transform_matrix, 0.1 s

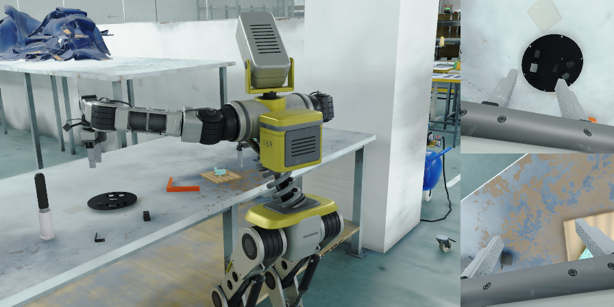R 442 -202 67, 0 0 -100, 0 100 0, 110. L 468 456 181, 0 1 -100, 84 -55 0, 58. Base. Camera -1146 878 649, 82 -50 -27, -53 -85 -3
right matrix: -1.000 -0.005 -0.001 0.442 -0.005 1.000 -0.004 -0.202 0.001 -0.004 -1.000 0.067; gripper: 0.110
left matrix: 0.550 0.835 -0.001 0.468 0.835 -0.550 0.006 0.456 0.005 -0.004 -1.000 0.181; gripper: 0.058
base: 0.000 0.000 0.000

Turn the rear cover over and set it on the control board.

left matrix: 0.548 0.837 0.002 0.468 0.837 -0.548 0.003 0.456 0.004 0.000 -1.000 0.135
